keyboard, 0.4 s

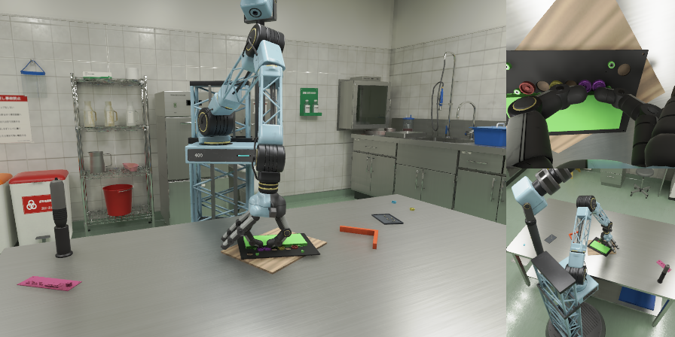R 35 421 993, -5 100 0, -100 -5 -8, 9, tips 0 -17 158, 30 125 157, 0 15 160, -30 124 157. Base. Camera 444, 0 17 98, 100 0 0

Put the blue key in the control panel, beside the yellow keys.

> d8 r13 s3 z13 thumb 0 -2 0 middle 0 3 -1
